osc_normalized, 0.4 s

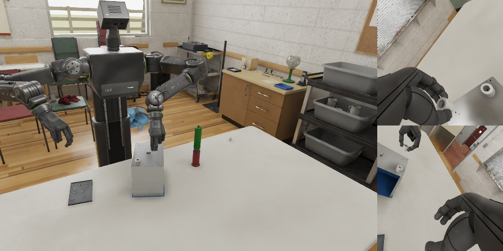R 453 -331 317, 0 0 -100, 82 57 0, 36, tips 12 15 104, 20 64 106, 5 64 105, -8 34 55, -18 33 50. L 522 0 241, 0 0 -100, -94 34 0, 15, tips 13 -25 104, 20 -53 105, 6 -53 105, -9 -36 47, -18 -35 43. Base. Camera 1346 -381 791, -75 50 -44, 53 84 5

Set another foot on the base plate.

[0.000, 0.000, 0.000, 0.000, 0.000, 0.000, 0.10, 0.000, 0.000, 0.000, 0.000, 0.000, 0.000, 0.000, 0.000, 0.000, 0.000, 0.000, 0.000, 0.000, 0.000, 0.000, 0.090, 0.035, -0.209, -0.002, 0.000, 0.216, 1.00, 0.000, 0.000, 0.000, 0.000, 0.000, 0.000, 0.000, 0.000, 0.000, 0.000, 0.000, 0.000, 0.000, 0.000, 0.000, 0.000, 0.000, 0.000]
